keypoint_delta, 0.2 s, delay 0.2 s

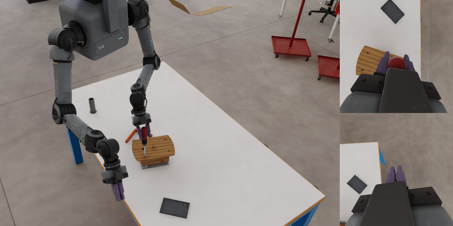R -176 1125 799, 23 77 -59, -80 -19 -57, 8. L -105 1239 1279, 20 87 -45, -93 2 -37, 39. Base. Camera 2277, 2 64 77, 100 -3 0

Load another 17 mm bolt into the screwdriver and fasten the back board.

R500500500504501503497499497 L500488500538500515465502487 B500500500
